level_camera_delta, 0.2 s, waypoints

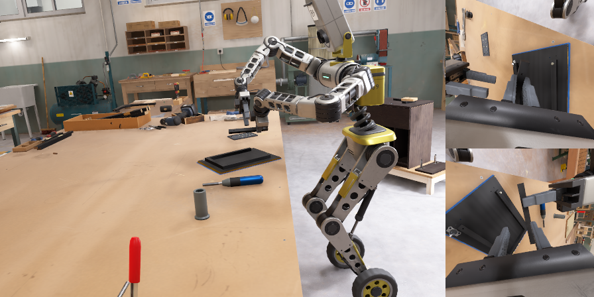R 81 346 1756, 5 69 -72, 7 -72 -69, 45. L 127 374 1689, -7 72 69, 5 69 -72, 14. Base. Camera 521, -2 26 97, 100 8 0

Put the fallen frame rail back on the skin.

R500500500500500500500 L497498474500500500486 B500500500
